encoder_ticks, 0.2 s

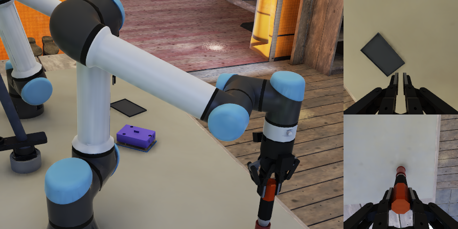R joints -42 2 107 109 90 -126, 511 -644 216, -1 0 -100, 99 -10 -1, 32. L joints -10 -14 135 122 90 60, 412 343 130, 1 -1 -100, -94 34 -1, 10. Camera -117 -1371 876, 39 80 -45, 91 -41 4
1574,2075,3267,3288,3073,615,32,1937,1892,3588,3434,3069,2734,10

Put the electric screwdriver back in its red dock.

1574,2075,3267,3288,3073,615,23,1937,1892,3588,3434,3069,2734,11
